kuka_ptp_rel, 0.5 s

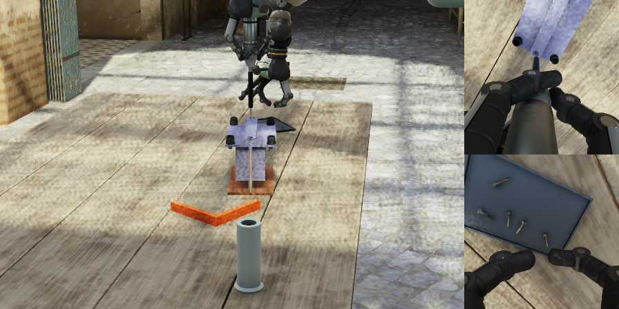R joints 65 61 -98 67 -53 2 126, 512 -522 51, 8 4 -100, 87 -50 5, 11, tips 0 -15 129, 23 102 129, 0 14 131, -23 102 129. L joints 107 -4 -113 85 -68 18 29, 505 -72 281, 1 2 -100, 86 50 2, 24, tips 0 14 144, 23 9 139, 0 -27 145, -23 -1 146. Torso joints 841. Camera 193 1647 568, 19 -94 -29, -98 -20 -1

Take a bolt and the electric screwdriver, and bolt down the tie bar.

R: PTP_REL {A1 -1.21, A2 -4.98, A3 -1.20, A4 -8.38, A5 -0.74, A6 1.29, A7 -2.48}
R: GRIP(11.5)
L: PTP_REL {A1 -0.01, A2 -0.11, A3 -0.04, A4 -0.09, A5 -0.04, A6 0.06, A7 -0.12}
L: GRIP(9.3)
